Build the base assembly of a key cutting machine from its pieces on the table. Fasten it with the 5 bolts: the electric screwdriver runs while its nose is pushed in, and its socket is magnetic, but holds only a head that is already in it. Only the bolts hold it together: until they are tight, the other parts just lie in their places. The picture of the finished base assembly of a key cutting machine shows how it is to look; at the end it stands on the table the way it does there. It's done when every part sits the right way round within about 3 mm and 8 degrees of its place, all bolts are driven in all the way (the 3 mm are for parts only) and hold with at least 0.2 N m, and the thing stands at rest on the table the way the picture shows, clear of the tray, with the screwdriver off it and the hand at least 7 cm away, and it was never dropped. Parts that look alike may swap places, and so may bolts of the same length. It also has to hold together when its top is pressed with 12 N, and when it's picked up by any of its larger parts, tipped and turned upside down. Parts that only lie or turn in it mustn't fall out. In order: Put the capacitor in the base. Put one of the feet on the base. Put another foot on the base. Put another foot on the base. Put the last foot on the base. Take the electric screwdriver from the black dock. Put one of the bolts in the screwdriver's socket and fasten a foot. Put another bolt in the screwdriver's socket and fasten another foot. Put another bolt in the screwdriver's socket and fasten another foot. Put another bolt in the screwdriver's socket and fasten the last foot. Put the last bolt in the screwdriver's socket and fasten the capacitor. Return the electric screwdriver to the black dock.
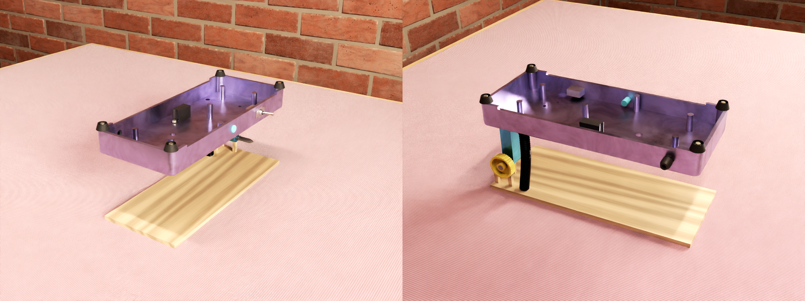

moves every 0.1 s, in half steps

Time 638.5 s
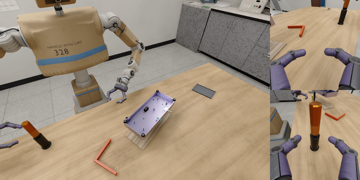C543 R362640332586542530533500406067t500458646i500541646e295578360 L464654394457530415411499545040t500529630i500472630e504618507

R477496495t500498500
R490498499
R497498501
hold
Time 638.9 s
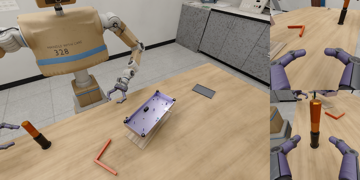C543 R360640331585542530533500406069t500457646i500542646e297577358 L464654394457530415411499545040t500529630i500472630e504618507

hold
hold
hold
hold
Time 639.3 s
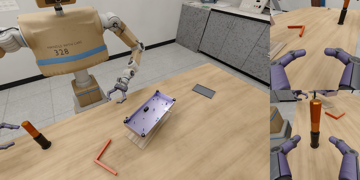C543 R360640331585542530533500406069t500457646i500542646e297577358 L464654394457530415411499545040t500529630i500472630e504618507

hold
hold
hold
hold
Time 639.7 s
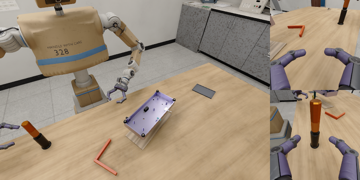C543 R360640331585543530533500406069t500457646i500542646e297577358 L464654394457530415411499545040t500529630i500472630e504618507

done
